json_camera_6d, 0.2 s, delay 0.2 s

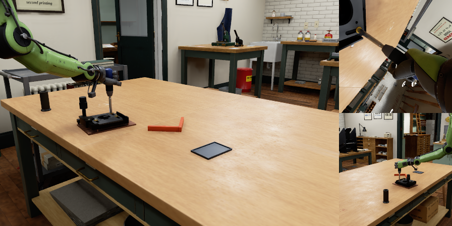R -197 -142 1211, 87 0 50, -50 -9 86, 0, tips 36 61 104, 19 35 72, 5 33 72, -9 29 68. Base. Camera 389, -1 -96 -29
{"arm": {"position": [-0.197, -0.142, 1.211], "rotation": [-0.041, 0.996, 0.081, -0.496, -0.090, 0.864], "gripper": 0.000, "thumb": [0.036, 0.061, 0.104], "index": [0.019, 0.035, 0.072], "middle": [0.005, 0.033, 0.072], "ring": [-0.009, 0.029, 0.068]}, "base": [0.000, 0.000, 0.000]}

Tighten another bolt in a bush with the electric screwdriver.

{"arm": {"position": [-0.195, -0.137, 1.212], "rotation": [-0.036, 0.996, 0.082, -0.497, -0.089, 0.863], "gripper": 0.000, "thumb": [0.034, 0.064, 0.102], "index": [0.020, 0.045, 0.058], "middle": [0.005, 0.043, 0.057], "ring": [-0.010, 0.040, 0.050]}, "base": [0.000, 0.000, 0.000]}
